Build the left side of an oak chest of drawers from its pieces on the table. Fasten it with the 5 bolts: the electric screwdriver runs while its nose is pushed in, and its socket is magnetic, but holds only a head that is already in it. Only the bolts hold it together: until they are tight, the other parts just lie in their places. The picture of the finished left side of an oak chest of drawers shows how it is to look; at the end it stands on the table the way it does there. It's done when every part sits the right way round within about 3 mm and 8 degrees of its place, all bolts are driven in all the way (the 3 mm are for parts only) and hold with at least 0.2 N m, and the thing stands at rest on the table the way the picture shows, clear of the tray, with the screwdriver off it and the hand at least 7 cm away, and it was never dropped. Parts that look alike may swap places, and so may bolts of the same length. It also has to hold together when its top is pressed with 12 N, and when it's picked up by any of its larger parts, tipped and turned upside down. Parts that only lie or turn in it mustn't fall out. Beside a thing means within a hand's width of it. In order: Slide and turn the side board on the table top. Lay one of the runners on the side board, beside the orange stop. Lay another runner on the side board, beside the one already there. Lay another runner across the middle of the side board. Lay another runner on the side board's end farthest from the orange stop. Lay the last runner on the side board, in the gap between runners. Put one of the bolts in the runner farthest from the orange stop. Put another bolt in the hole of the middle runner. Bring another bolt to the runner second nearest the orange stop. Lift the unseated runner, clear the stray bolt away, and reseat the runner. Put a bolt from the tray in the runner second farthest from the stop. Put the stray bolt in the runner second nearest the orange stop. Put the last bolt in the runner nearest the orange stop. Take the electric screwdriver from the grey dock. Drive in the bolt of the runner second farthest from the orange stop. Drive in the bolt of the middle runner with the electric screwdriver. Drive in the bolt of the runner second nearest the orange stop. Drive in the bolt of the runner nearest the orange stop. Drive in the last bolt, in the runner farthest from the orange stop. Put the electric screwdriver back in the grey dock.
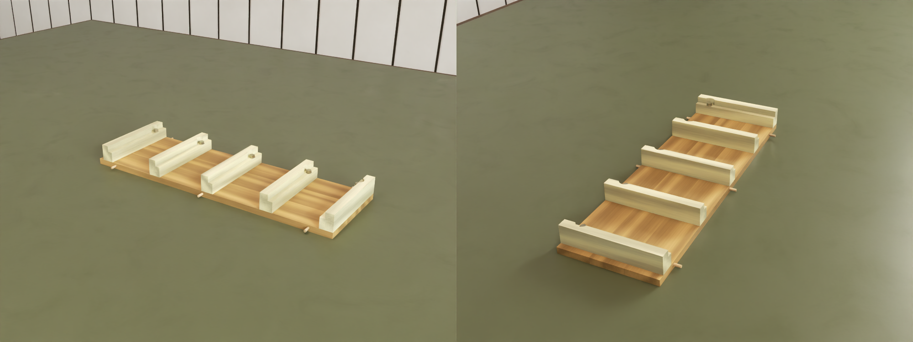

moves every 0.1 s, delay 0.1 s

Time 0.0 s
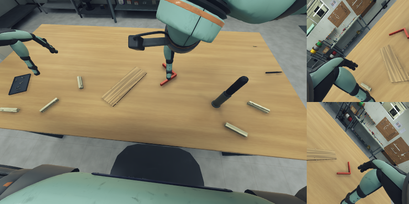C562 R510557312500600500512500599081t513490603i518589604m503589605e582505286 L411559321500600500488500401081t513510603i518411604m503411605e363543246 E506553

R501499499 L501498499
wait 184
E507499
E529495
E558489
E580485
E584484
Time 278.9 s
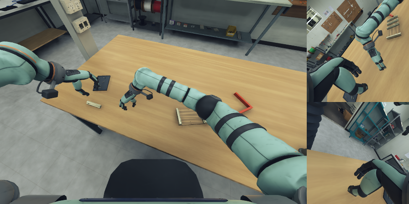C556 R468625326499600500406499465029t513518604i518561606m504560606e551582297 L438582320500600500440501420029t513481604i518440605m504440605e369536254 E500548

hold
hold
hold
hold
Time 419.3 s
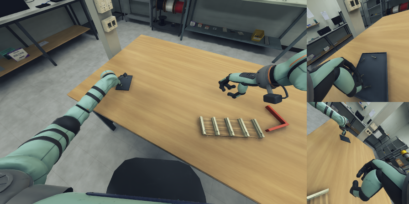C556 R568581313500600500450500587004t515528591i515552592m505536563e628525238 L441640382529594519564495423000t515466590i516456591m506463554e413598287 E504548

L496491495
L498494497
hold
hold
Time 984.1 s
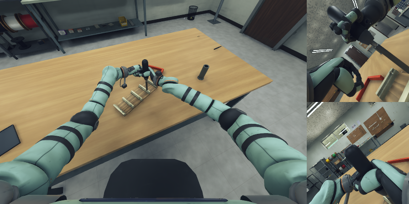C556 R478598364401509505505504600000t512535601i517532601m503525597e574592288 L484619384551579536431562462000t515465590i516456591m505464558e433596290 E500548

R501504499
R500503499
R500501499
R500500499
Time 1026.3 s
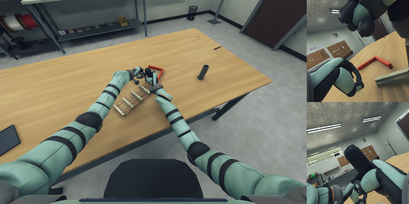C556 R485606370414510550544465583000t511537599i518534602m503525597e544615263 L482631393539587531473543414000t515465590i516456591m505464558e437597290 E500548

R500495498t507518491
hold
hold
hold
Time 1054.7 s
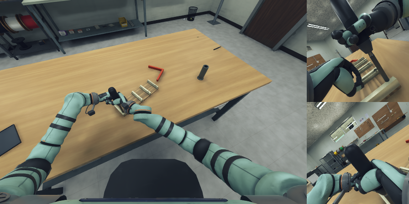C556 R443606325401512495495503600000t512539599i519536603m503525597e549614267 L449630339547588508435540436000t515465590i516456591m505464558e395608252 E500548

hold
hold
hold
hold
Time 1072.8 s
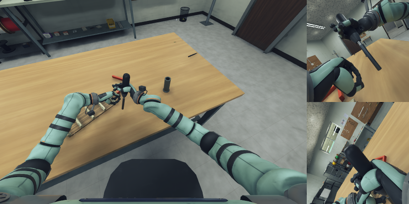C556 R453595336402480497491530595000t512539598i519536603m503525597e554610271 L448630338547588507435540436000t515465590i516456591m505464558e393608249 E500548

B503493500
hold
hold
hold
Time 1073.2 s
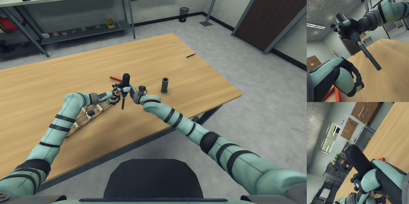C556 R454595336402480497491530595000t512539598i519536603m503525597e557611272 L449630338547588508435541436000t515465590i516456591m505464558e395608251 E500548

hold
hold
hold
Rt506519489
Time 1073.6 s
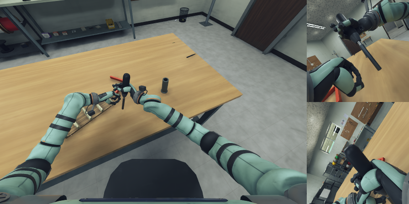C556 R454595336402480497491530595000t512539598i519536603m503525597e557610272 L449630338547588508435541436000t515465590i516456591m505464558e395608251 E500548

hold
hold
hold
hold
R503497500 L501497498
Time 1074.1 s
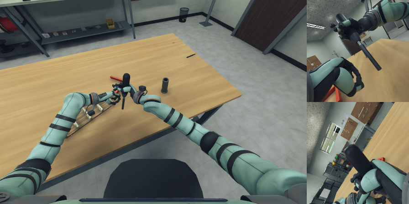C556 R454595336402480497491530595000t512539598i519536603m503525597e557610272 L449630338547588508435541436000t515465590i516456591m505464558e396608251 E500548

R505496502501501499500 L500494497500499501500
R511494505502503498500 L498489495499499503500t500499500i500501500
R519490511502505496500 L498482492499498505500t500508501i499492501m500500502
R527486517503507495500 L497476490498497506500t499517502i498482501m500500504
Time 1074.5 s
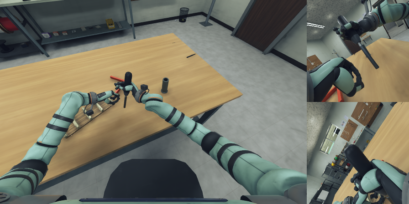C556 R457594338402482500495528596000t512539598i519536603m503525597e558611272 L448627337544589507435538434000t515465590i516456592m505464558e394607250 E500548

R533484521504509494500 L496470489498497508500t499519501i497480500m500500504
R535483523504509493500 L495467488498497509500t499515500
R535483524504509493500 L494466487497496509500t499509500
R535482525504510494500 L494466487497496509500t500504499e482475506
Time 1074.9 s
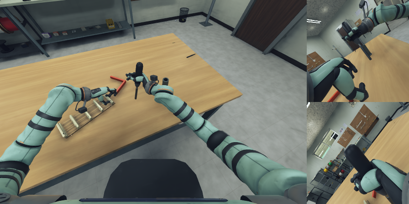C556 R472588349401492512510523597000t512539598i519536603m503525597e564610273 L445614332532594507434528430022t514484591i513436592m505464562e385599250 E500548

R536480524504510494500e513492508 L494467487497497508500
R536481523504510493500 L495467487497497508500
R536481523504510493500 L495467487497496509500
R536481523504510493500e513489509 L495467487497496509500
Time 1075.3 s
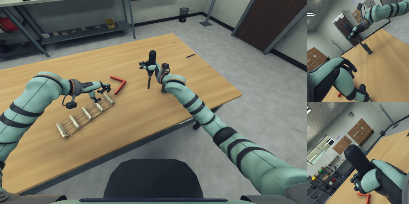C556 R488581360404500526526515595000t512539598i519536603m503525597e570606276 L441600327519598505436516425025t514487591i513435592m505464562e376586253 E500548

R536483524505510493500 L495466487497496509500
R533486523504510494500 L494468488497497508500
R528490519503509495500 L495472489497497507500
R522495513503507495500e507495504 L497478491498498506500e496476506
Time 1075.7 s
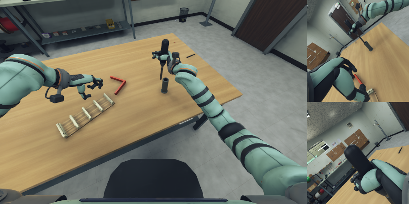C556 R503575371409507540541507591000t512539598i519535603m503525597e575602279 L438587322506600502439505421025t514487590i513435592m505464562e370569256 E500548

R515502508502504497500 L499484494499499504500
R509506504501503498500 L500490496499499502500
R504505501
R501503499
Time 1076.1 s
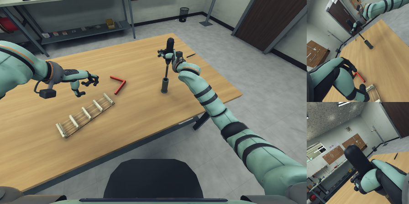C556 R509577375412510546546502589000t512539598i519535603m503525597e577601279 L437581319500600500441500419025t514487590i513435592m505464562e368560257 E500548

hold
R501499498
hold
hold
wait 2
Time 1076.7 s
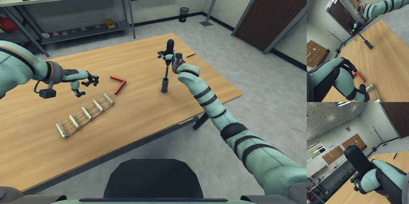C556 R509578374412510546547502588000t512539598i519535603m503525597e577602279 L437581319500600500441500419025t514487590i513435592m505464562e368560257 E500548

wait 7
R501499499
R501501499
R500504499
R500507499
R501511499
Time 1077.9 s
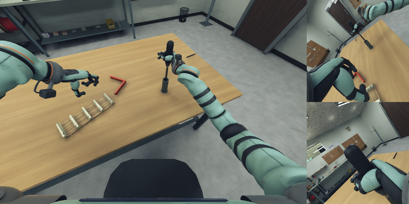C556 R509580375412510546547502588000t512539598i519535603m503525597e577603278 L437581319500600500441500419025t514487590i513435592m505464562e368560257 E500548

R501516498
R501519498
R501522499
R501526499
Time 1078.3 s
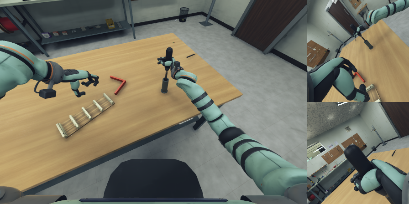C556 R509590375412510546547502588000t512539598i519535603m503525597e575606274 L437581319500600500441500419025t514487590i513435592m505464562e368560257 E500548

R501526499
R501524499
R501518499
R501511499
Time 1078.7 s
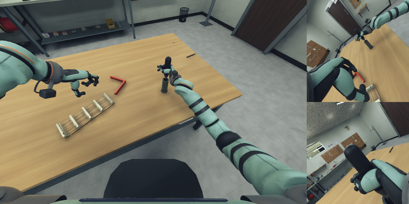C556 R509600375412510546546502589000t512539598i519535603m503525597e573609272 L437581319500600500441500419025t514487590i513435592m505464562e368560257 E500548

R501505499
R501501499
hold
hold
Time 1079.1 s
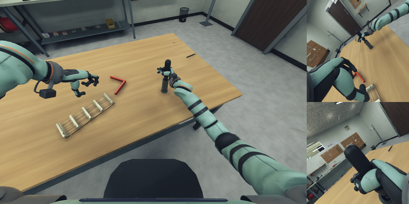C556 R509603375412510546547502588000t512539598i519535603m503525597e572610271 L437581319500600500441500419025t514487590i513435592m505464562e368560257 E500548

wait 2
R501499499
R502501499
R502502498
R501502498
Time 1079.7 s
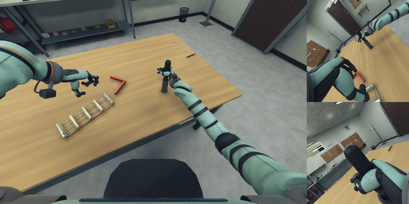C556 R509604375412510546547502588000t512539598i519535603m503525597e572610271 L437581319500600500441500419025t514487590i513435592m505464562e368560257 E500548

R500503498
R500504498
R500504499
R501503499
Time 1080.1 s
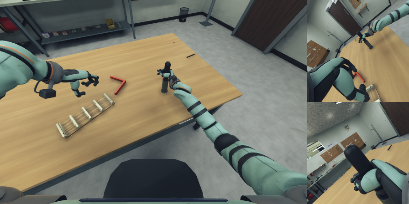C556 R509606375412510546547502588000t512539598i519535603m503525597e572611270 L437581319500600500441500419025t514487590i513435592m505464562e368560257 E500548

R501503498
R501504498
R500504499
R501498499
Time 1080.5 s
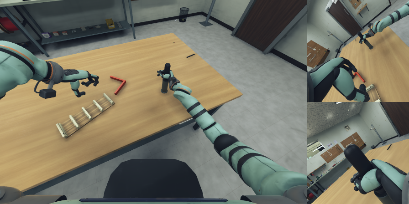C556 R509608375412510546546502589000t512539598i519535603m503525597e571611270 L437581320500600500441500419025t514487590i513435592m505464562e368560258 E500548

hold
hold
hold
hold
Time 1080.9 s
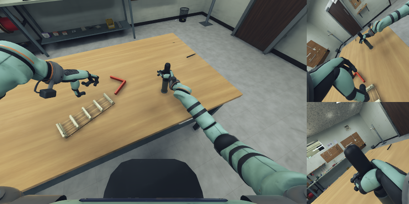C556 R509608375412510546546502589000t512539598i519535603m503525597e571611269 L437581320500600500441500419025t514487590i513435592m505464562e368560257 E500548

hold
Rt505518490
hold
R500498498500500501500t505516491i494488493
Rt502507497i498495497m500499499
Rt500499500i500501500m500501500
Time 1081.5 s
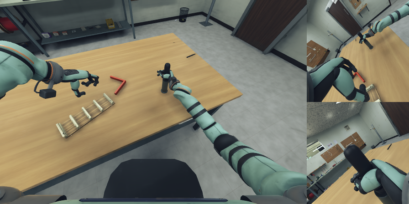C556 R509608375412509546546502589000t512539598i519536603m503525597e571611269 L437581319500600500441500419025t514487590i513435592m505464562e368560257 E500548

Rt500499500
Rt500499500i499501501m501502501
Rt500499500i500501501m501503501
Rt500494502i500505500m502511504
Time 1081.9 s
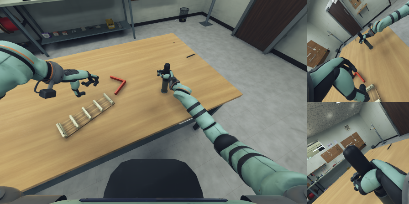C556 R509608375412509546546503589000t512537599i520539605m503525596e571611269 L437581320500600500441500419025t514487590i513435592m505464562e368560258 E500548

Rt500482504i500514498m502525507
Rt500471505i499524497m502529508
Rt499463503i499526499m502530507
Rt500470500i499523501m500527503
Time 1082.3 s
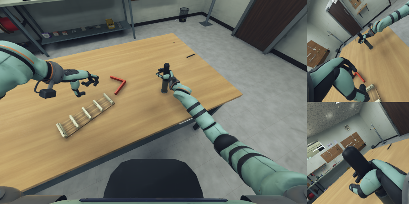C556 R509608375412509546546503589023t513517604i520557603m506550603e571611270 L437581320500600500441500419025t514487590i513435592m505464562e368560258 E500548

Rt500481500i500518502m500524501
Rt500488499i500515502m499522500
Ri500515500m500520500
hold
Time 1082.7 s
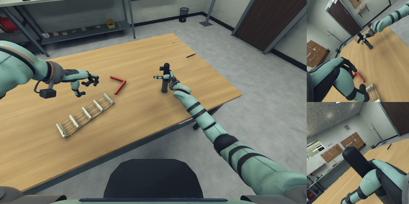C556 R509608375412509546546503589076t513491604i520581605m505579605e571611269 L437581320500600500441500419025t514487590i513435592m505464562e368560258 E500548

Ri500506499
hold
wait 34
R502499499
R504498498
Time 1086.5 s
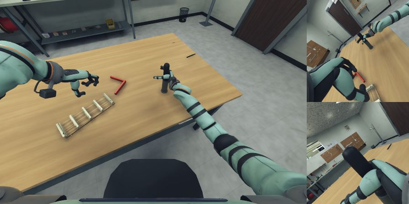C556 R509608375412509546546503589081t513489603i520589604m506589605e571611270 L437581320500600500441500419025t514487590i513435592m505464562e368560258 E500548

R507498496
R511497494
R517496491
R522495489
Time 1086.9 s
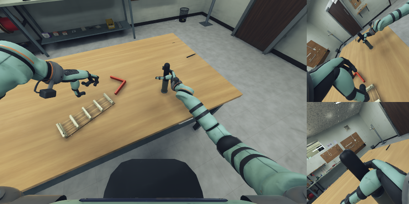C556 R512607373412509546546503589081t513489603i520589604m506589605e574611268 L437581320500600500441500419025t514487590i513435592m505464562e368560258 E500548

R527495486
R529496484
R528496485
R524496487
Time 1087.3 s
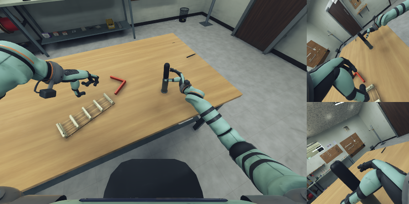C556 R525606366412509546547503588081t513489603i520589604m506589605e587611261 L437581320500600500441500419025t514487590i513435592m505464562e368560258 E500548

R518497490
R512497494
R506498497
hold
